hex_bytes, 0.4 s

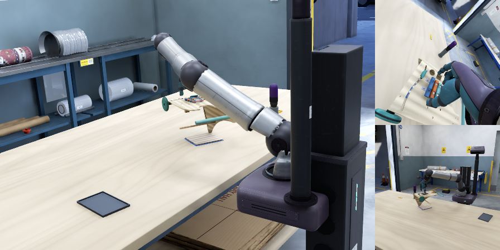R -7 416 1898, 0 100 0, 91 0 41, 53, tips 15 0 125, 15 93 126, 7 44 72, -10 41 63, -22 40 57. Base. Camera 622, -2 28 96, 100 6 0

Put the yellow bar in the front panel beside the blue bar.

7FF7FD7F78008008006FE7FF7F48007FF8107F58008008008027F880C80080081B800800800
